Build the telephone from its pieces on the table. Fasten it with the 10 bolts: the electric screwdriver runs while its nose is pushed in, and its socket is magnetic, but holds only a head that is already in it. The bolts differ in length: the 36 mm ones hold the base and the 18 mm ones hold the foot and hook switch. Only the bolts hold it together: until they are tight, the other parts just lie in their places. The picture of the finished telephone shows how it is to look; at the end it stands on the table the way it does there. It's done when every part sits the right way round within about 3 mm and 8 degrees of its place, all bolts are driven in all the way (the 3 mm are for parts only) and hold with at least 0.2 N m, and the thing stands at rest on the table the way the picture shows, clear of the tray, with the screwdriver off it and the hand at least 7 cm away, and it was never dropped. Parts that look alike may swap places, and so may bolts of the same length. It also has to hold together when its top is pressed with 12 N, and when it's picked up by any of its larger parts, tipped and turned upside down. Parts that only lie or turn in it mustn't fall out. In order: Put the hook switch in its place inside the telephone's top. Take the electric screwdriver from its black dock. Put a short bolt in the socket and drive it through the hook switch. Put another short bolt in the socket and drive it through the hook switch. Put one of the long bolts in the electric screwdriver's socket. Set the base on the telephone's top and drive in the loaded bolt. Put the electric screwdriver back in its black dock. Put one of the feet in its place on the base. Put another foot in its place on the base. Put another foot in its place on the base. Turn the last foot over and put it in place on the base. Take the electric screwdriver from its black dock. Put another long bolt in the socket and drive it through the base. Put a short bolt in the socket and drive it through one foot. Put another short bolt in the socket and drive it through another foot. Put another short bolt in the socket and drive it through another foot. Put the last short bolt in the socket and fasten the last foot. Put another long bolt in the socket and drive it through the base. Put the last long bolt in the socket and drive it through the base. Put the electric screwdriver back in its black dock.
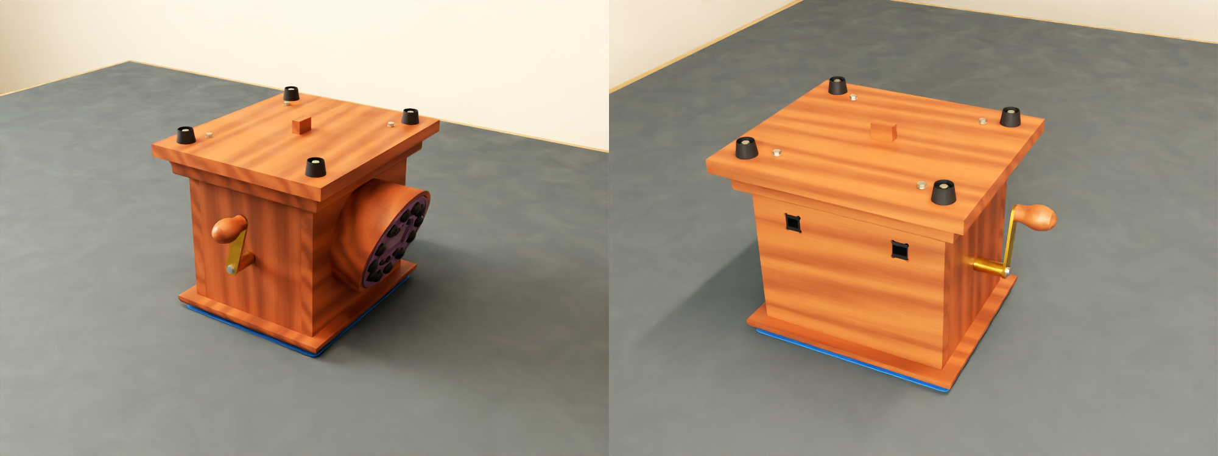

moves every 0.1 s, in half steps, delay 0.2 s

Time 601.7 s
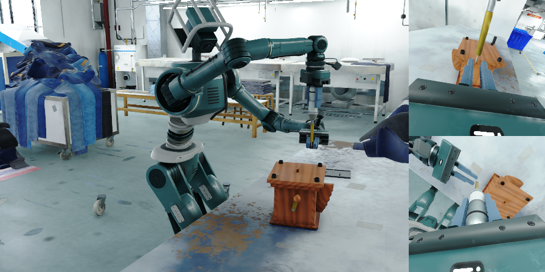C514 R596567628498600499543500410031e525518605 L595605632468509406405500532014e578606748

R486500409 L526512537528482497500
R484504401e472508467 L531520540544476496500
R483504400 L535526541554470495500
R484506398 L538528540559464494500
R484510398 L538530540563460496503e540418508
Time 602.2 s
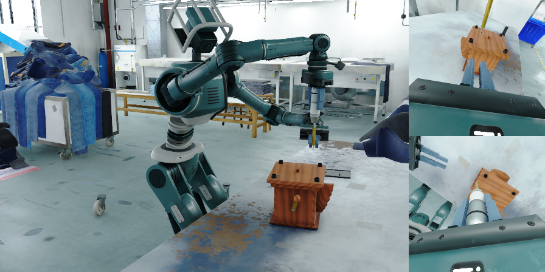C514 R593566607497600499543501410031e519520597 L600608640479529407402497521011e583598759

R484508401 L540530541561456502500
R484504405 L542528542559450508497
R482502411 L540524541556446513500
R484504420 L534524542553444518500
R488508435 L530524542545444523500
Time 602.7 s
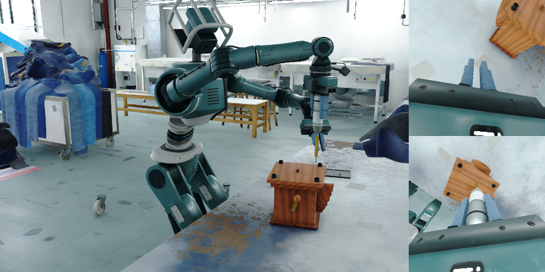C514 R588568580498600500543501410031e515525591 L610615650509574434402496482011e593579761

R492508454 L530522542540442522500
R494504469 L529522543538438523500
R496502481 L527518542532434524503
L526518541523432523500
L525516538517428518497
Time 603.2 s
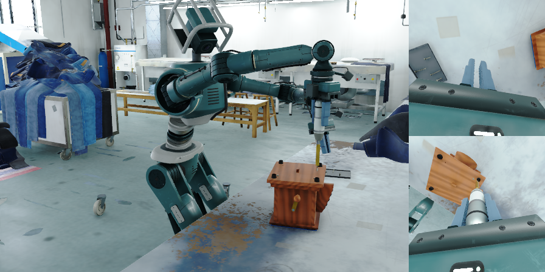C514 R585570565497600499543501410031e515528589 L619621661516596477426496433011e595572748

L526516537511424517500
L527516532507422514500
L527518532504422512500
L527516532501422510500
L528516533500420507500
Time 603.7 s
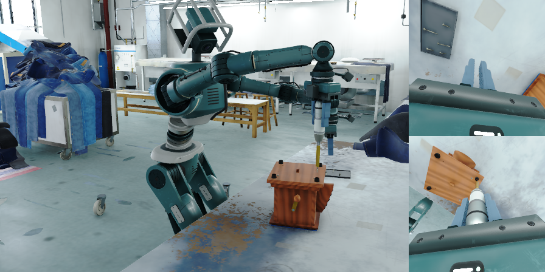C514 R585570564497600499543500410031e516529589 L626626670505600499484499401011e594572742

L528518533501420506503
L531518533501420503500
L532518531500422500497
L529520529500426500500
L526526527500432500500
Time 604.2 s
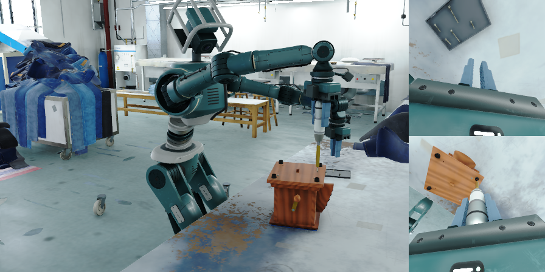C514 R585570564497600499543500410031e516529589 L635630678499600501553501415014e594574743

L523534523500442500500
L518538517500458500500
L511540512500474500500
L506534509500488500500
L501526506
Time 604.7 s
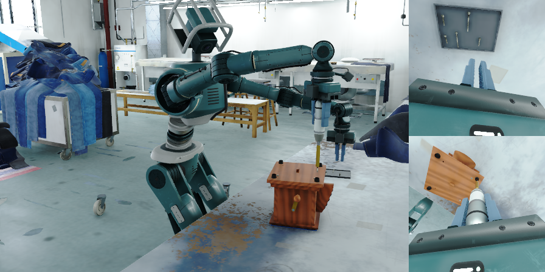C514 R585570564497600499543500410031e516529589 L642638685498600500590502456011e593577743

L501518503
L500510500
hold
hold
hold
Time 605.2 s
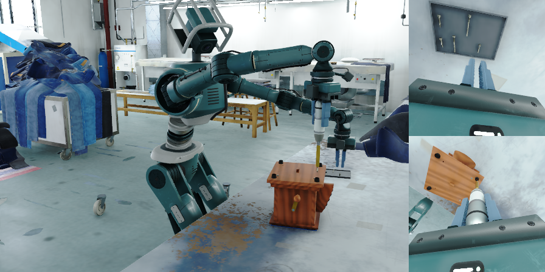C514 R585570564497600499543500410031e516529589 L643644686498600500592502461011e592580742

hold
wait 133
R500506500 L499508504
R501518503 L502518508
R501524503 L504532512
R502526501e494502494 L504540515
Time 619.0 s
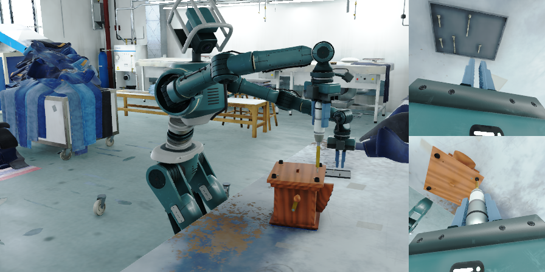C514 R585571564497600499543500410031e516529589 L643645686498600500592502461011e592580742

R500522500 L503538514
R500516500 L503530509
R499512502 L501522503
R500508500 L502516501
R500504500 L500510500
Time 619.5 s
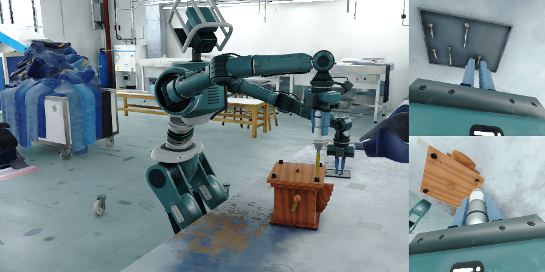C514 R586577564497600499543500410031e515530587 L644654689498600500592502461011e591583742

hold
hold
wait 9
L500502500500500500497
hold
hold
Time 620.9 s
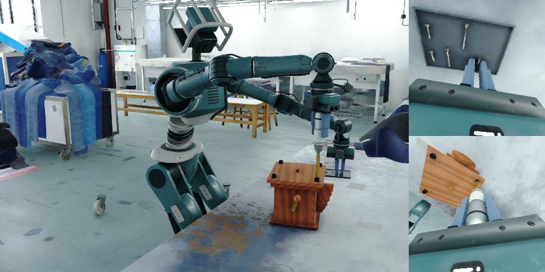C514 R586578564498600499543500410031e514531587 L644655689498600500592501461011e590584741

L499502502500500500497
hold
R500498500
hold
hold
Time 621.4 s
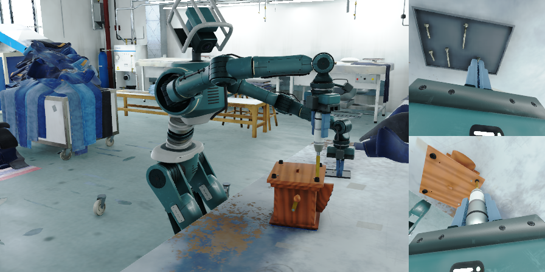C514 R586578564497600499543500410031e514531587 L644655689499600500592501461001e590584741

R502500501 L500502500
R502504501
R502510501
R500512500
R501516498
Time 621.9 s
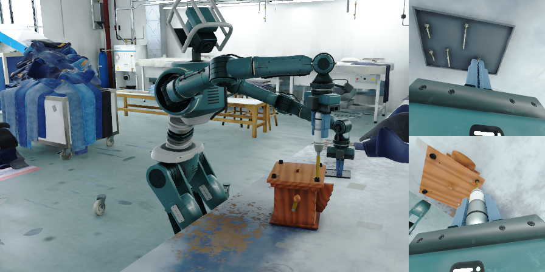C514 R586579564498600499543500410031e515531587 L644655689499600500592501461001e590584741

R501516498
R503514499
L500498500
L500490500500500500508
L501478498
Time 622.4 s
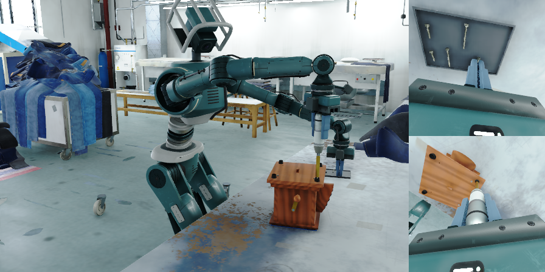C514 R586580564497600499543501410031e515531587 L644655689499600500592501461002e590584741

R499514497 L504466498
L501458496500506500500
R498514496 L497452493500514500500
L492452487500526500500
R499514494 L484456480502538501500
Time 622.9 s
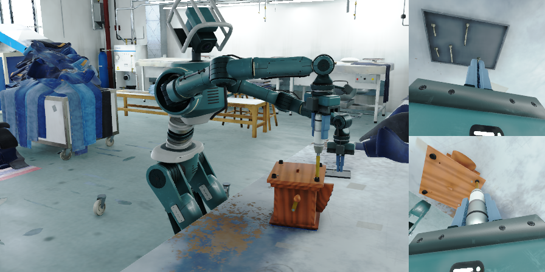C514 R586580564497600500543501410031e515531587 L644649689499600500591501460002e592581744

L477464470502554501500
L473472465500568500500
R502516497 L471478461500576500500
L469480460500578500500
L466480458501580498500
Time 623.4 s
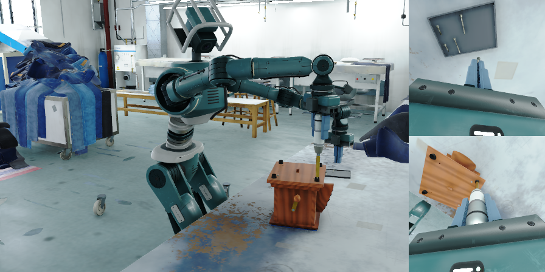C514 R586580564498600500543501410031e514531587 L639638683499600500568501427002e593577744

R501516496 L464478457499584494500
L465476455498584492500
L470478456498580489500
L471478454496578488500
L471478454494578487500
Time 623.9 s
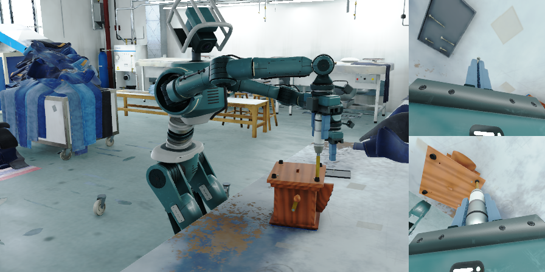C514 R586580564498600500543501410031e515532587 L629632673504600499500499400002e594574742

L472478455489574483500
L471480454482570481500
R499518497 L469478453474568478500
L467476452467566478500
L468474450460562478500
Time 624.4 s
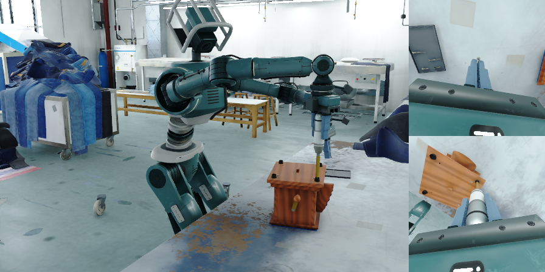C514 R586580564498600500543501410031e515532587 L620626661514598485436497423002e594572743

L467472445455562477500
L465472445451558479500
R499522497 L462470446449554483500
R501520496 L462470446445550489500
R501520496 L462466446440546496500
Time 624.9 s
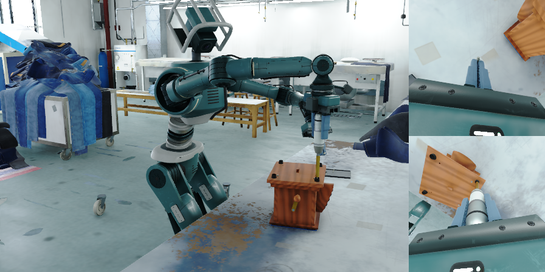C514 R586580564498600500543501410031e514532587 L611619649513581443404496472002e593577754

L461466447437542501500
L462466453437538504500
L466470461442534504500
L471474468448530506500
L476480479461522505500
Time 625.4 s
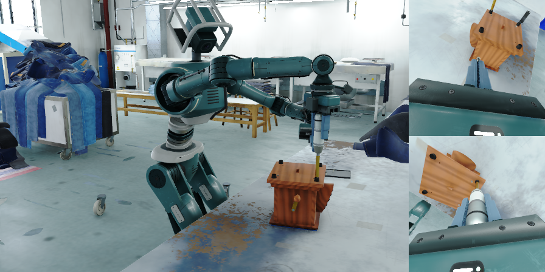C514 R586580564498600499543500410031e515532587 L600610636486540410401496514002e587592757

L483488486474514502500
L491494492486508500500
L499498494
hold
R501522496
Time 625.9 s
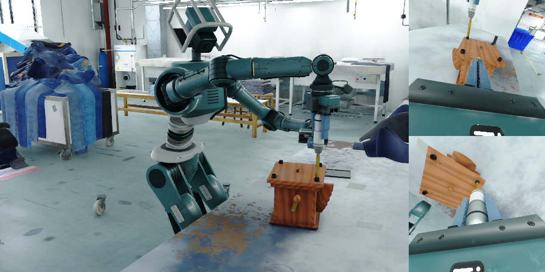C514 R586580564498600499543500410031e514532587 L595605631469510406405500532002e578605749

hold
hold
R501524496
hold
hold
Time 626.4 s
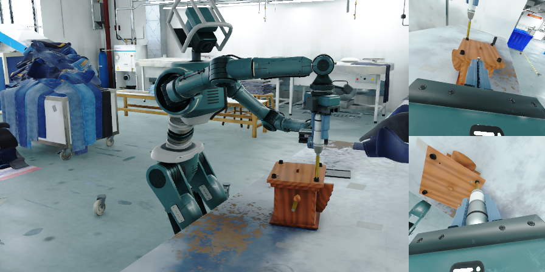C514 R586580564498600500543501410031e515532587 L595605631468509406405500532002e578605748

hold
hold
hold
hold
R499526494
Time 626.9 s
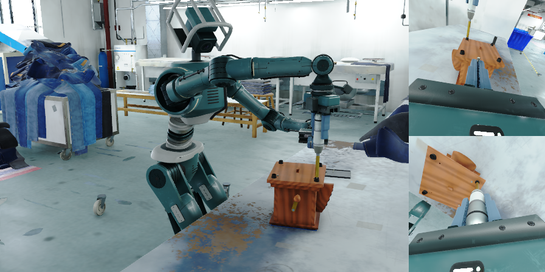C514 R586580564498600499543500410030e514532587 L595605631468509406405500532002e578605748

hold
hold
hold
hold
hold
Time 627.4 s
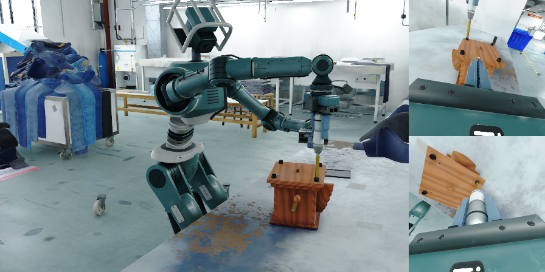C514 R586580564498600499543500410031e514531586 L595605631468509406405500532002e578605748

hold
hold
hold
hold
hold
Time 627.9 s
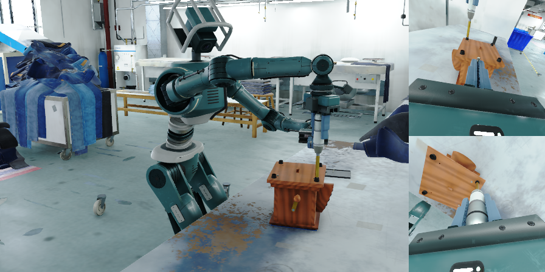C514 R586580564498600499543500410031e514531586 L595605631468509406405500532002e578605748

hold
hold
R502522497
R502516497
R501514496
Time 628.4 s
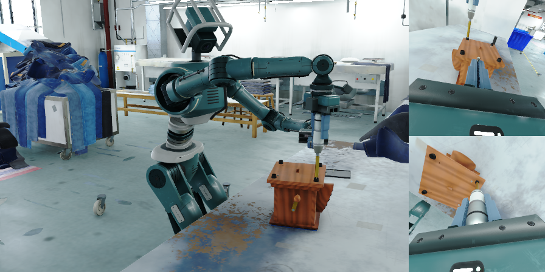C514 R586580564498600499543500410031e514531587 L595605631468509406405500532002e578605748

hold
hold
hold
R499514497
hold
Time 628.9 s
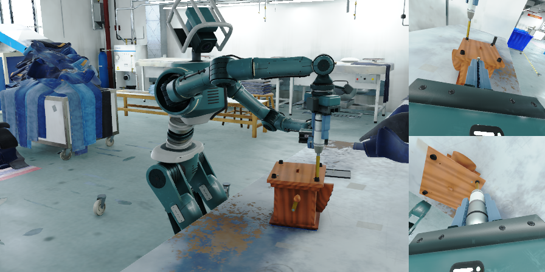C514 R586580564498600500543501410031e515532587 L595605631468509406405500532002e578605748

R498514496
hold
hold
R499514494
hold
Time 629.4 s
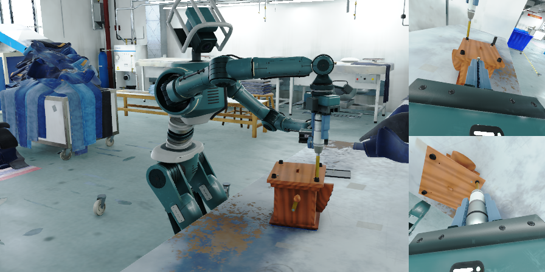C514 R586580564498600499543500410031e514531587 L595605631468509406405500532002e578605748

hold
hold
R501514496
hold
R501514496
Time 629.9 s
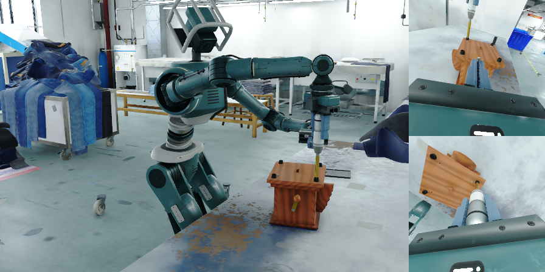C514 R586580564498600500543501410031e514532586 L595605631468509406405500532002e578605748

R501514496
hold
hold
hold
hold
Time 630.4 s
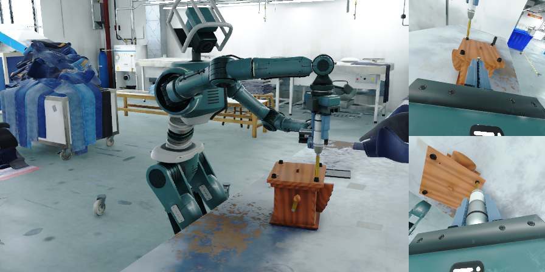C514 R586580564498600500543501410031e514532587 L595605631468509406405500532002e578605748

hold
R501514496
hold
R501514496
hold
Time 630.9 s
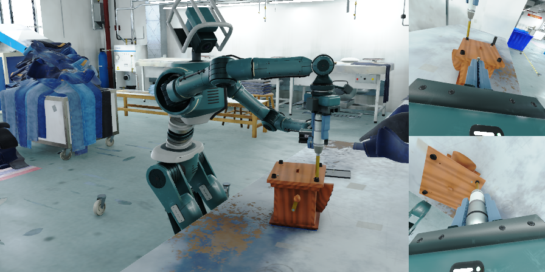C514 R586580564498600500543501410031e515532587 L595605631468509406405500532002e578605748

hold
R499516497
hold
R499516497
R499514497
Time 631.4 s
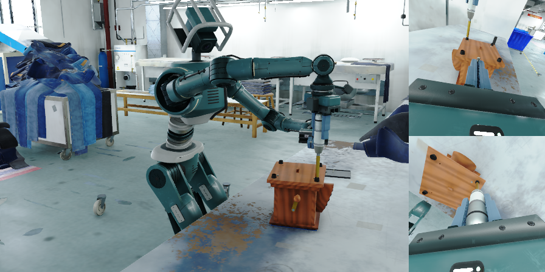C514 R586580564498600500543501410031e515532587 L595605631468509406405500532002e578605748

hold
R499514497
R499514494
hold
R499514494
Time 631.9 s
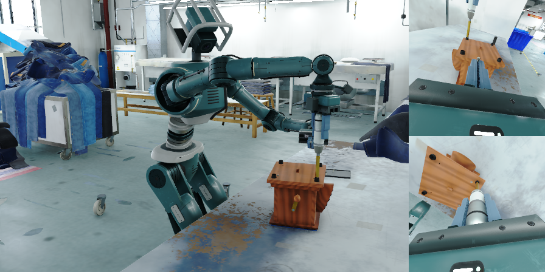C514 R586580564498600499543500410031e514531587 L595605631468509406405500532002e578605748

hold
R502516494
hold
hold
hold
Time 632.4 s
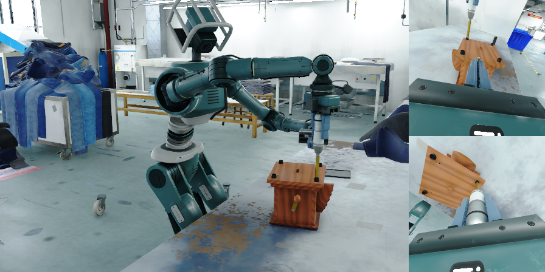C514 R586580564498600500543501410031e514532587 L595605631468509406405500532002e578605748

hold
hold
hold
hold
hold
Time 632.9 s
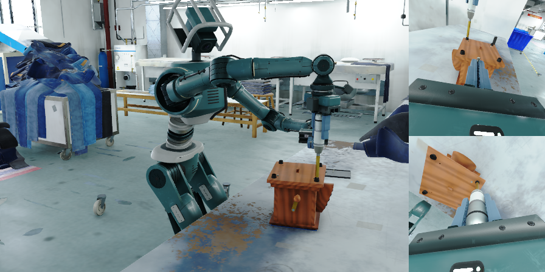C514 R586580564498600500543501410031e515532587 L595605631468509406405500532002e578605748

R501516496
hold
hold
R501516496
R499516497
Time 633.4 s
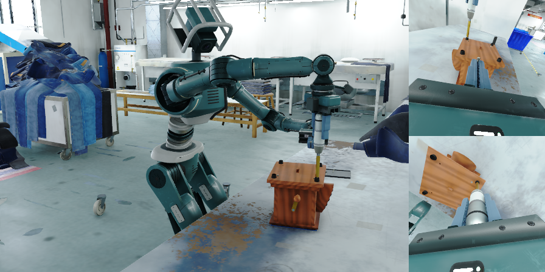C514 R586580564498600500543501410031e515532587 L595605631468509406405500532002e578605748

hold
R498516496
R497514498
R497516498
R496516495
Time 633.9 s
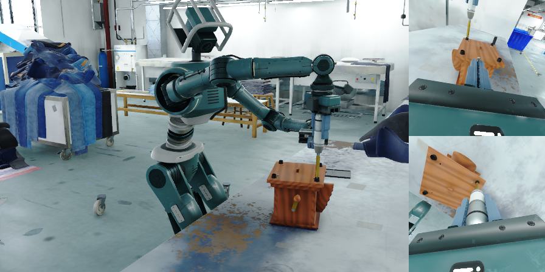C514 R586580564498600500543501410031e515532587 L595605631468509406405500532002e578605748

hold
hold
R498516496
R499514494
R502514494
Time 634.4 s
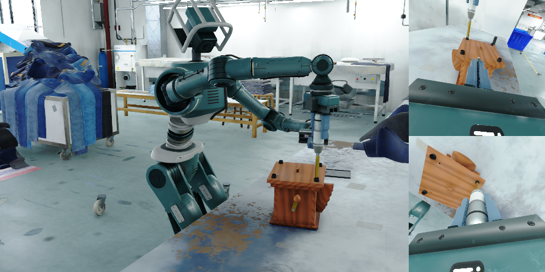C514 R586580564498600499543500410031e514531586 L595605631468509406405500532002e578605748

hold
R502514494
hold
hold
hold
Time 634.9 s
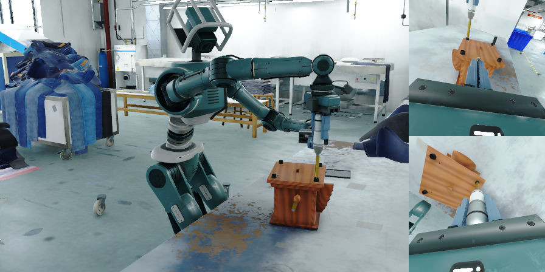C514 R586580564498600500543501410031e515532587 L595605631468509406405500532002e578605748

hold
hold
hold
R502514497
hold
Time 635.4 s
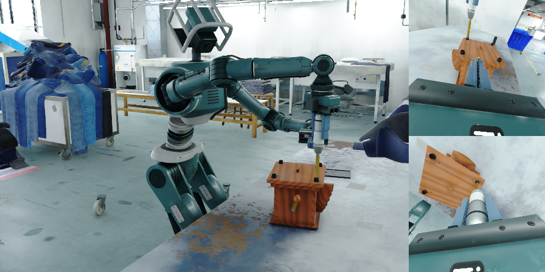C514 R586580564498600500543501410031e515532587 L595605631468509406405500532002e578605748

hold
R501514498
hold
R501514498
R501514498
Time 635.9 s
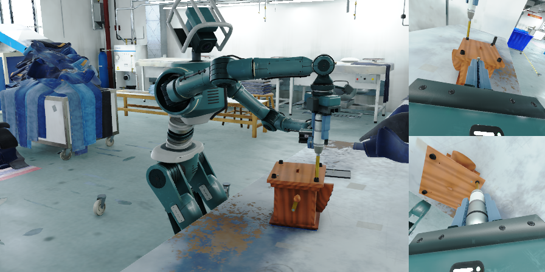C514 R586580564497600500543501410031e515532587 L595605631468509406405500532002e578605748

R498514499
R497514498
R495514497
R495516497
R496516495
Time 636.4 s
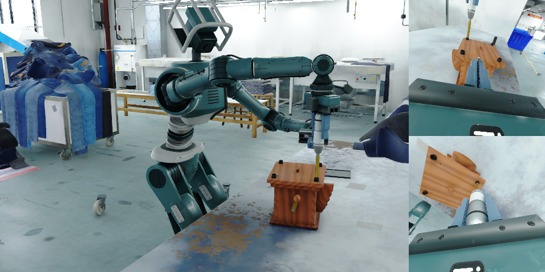C514 R586580564498600499543500410031e514532586 L595605631468509406405500532002e578605748

R498516496
R499514494
R499514494
R500516493
hold
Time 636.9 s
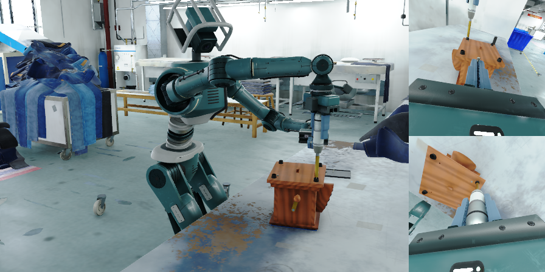C514 R586580564499600500543500410031e514532586 L595605631468509406405500532002e578605748

hold
R501516496
hold
hold
R501516496
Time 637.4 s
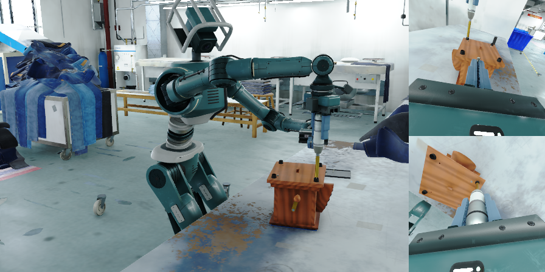C514 R586580564498600500543501410031e514532587 L595605631468509406405500532002e578605748

hold
hold
hold
R501514496
R502514497
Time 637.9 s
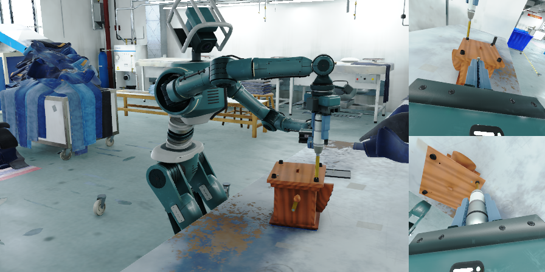C514 R586580564498600500543501410031e515532587 L595605631468509406405500532002e578605748

R501514498
R501514498
R501514498
R498514499
hold
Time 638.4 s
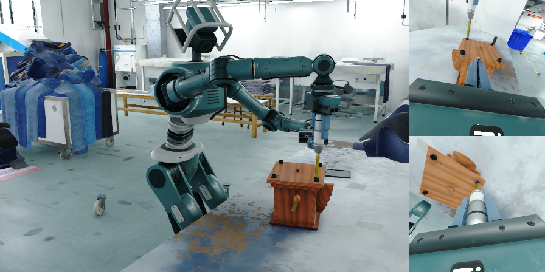C514 R586580564498600500543501410031e515532587 L595605631468509406405500532002e578605748

R497514498
R497514498
hold
R496514495
R496516495
